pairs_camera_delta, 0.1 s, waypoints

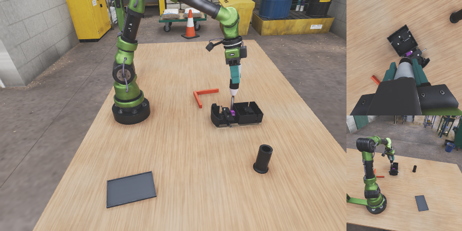R 247 -148 833, 25 84 48, -32 54 -78, 40. Camera 579, -5 -80 -60

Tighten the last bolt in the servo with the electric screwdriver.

position x=+0 y=+3 z=+0 rotation rx=-0.1 ry=+0.0 rz=-0.1 grip=-10
